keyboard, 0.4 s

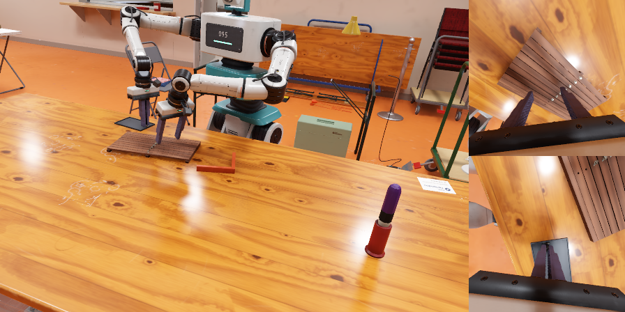R -355 555 1401, 0 100 0, -69 0 -73, 6. L -215 521 1184, -24 93 28, -76 0 -65, 71. Base. Camera 570, 3 44 90, 100 -7 0

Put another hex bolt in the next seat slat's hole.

R> a10 w8 x1
